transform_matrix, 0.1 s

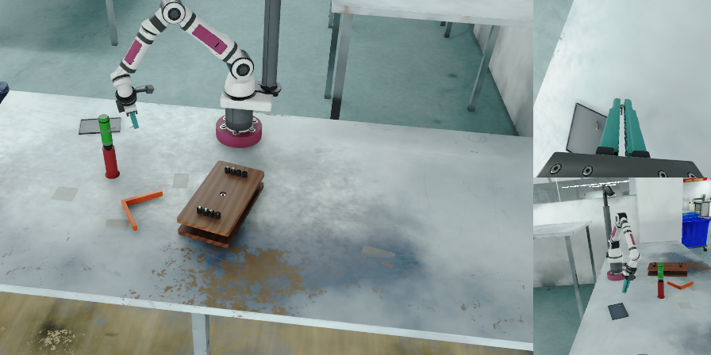R 70 -367 54, -35 -1 -94, 84 45 -31, 6. Camera 1758 244 1191, -79 -6 -62, -11 99 4
matrix: -0.420 0.838 -0.348 0.070 0.895 0.446 -0.007 -0.367 0.150 -0.314 -0.937 0.054; gripper: 0.006

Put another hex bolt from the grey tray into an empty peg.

matrix: -0.553 0.669 -0.497 0.092 0.783 0.621 -0.035 -0.320 0.285 -0.408 -0.867 0.063; gripper: 0.000
